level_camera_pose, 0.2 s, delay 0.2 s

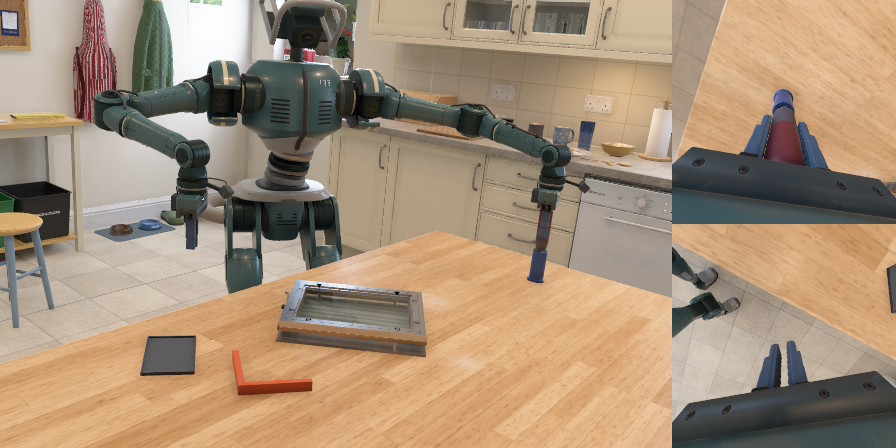R -300 483 1438, 0 100 0, -3 0 -100, 10. L 605 470 1707, 1 100 -1, -40 0 -92, 35. Base. Camera 614, 2 28 96, 100 -7 0
R425621610500600500497500400010 L651618677501600499460500408035 B500500500

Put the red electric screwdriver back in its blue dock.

L651618677501600499460500408001
